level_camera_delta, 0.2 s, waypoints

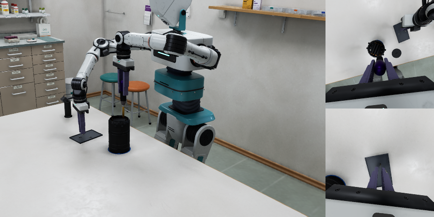R -398 764 1678, 3 100 2, -49 0 87, 13. L -172 512 1595, -1 100 0, -57 0 82, 35. Base. Camera 805, 1 35 94, 100 -4 0

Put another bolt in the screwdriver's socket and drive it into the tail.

R500500500 L500505500500500500465 B500500500
